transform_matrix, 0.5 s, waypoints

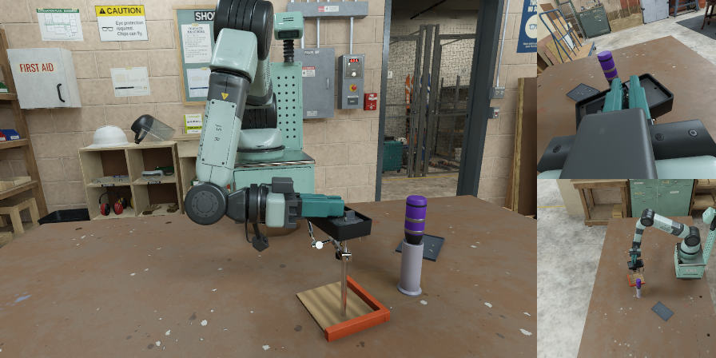R 446 78 219, 7 99 -8, 100 -7 -3, 11. Camera 917 -73 391, -97 7 -24, 8 100 -4
matrix: 0.039 0.997 0.070 0.446 0.073 -0.073 0.995 0.078 0.997 -0.034 -0.076 0.219; gripper: 0.011

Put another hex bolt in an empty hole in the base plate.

matrix: 0.042 0.998 0.044 0.443 0.105 -0.048 0.993 0.086 0.994 -0.037 -0.107 0.234
